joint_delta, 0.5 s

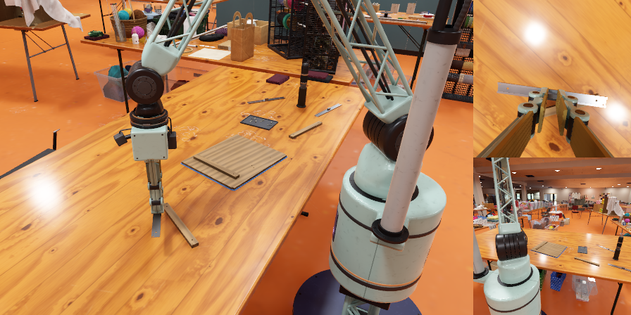R joints -37 30 117 2 32 0, 558 404 107, 1 2 -100, 58 -82 -1, 17. Torso joints 5. Base. Camera -5 1043 728, 39 -77 -50, -89 -46 1

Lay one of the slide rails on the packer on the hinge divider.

R589465559487483293483 B500500500
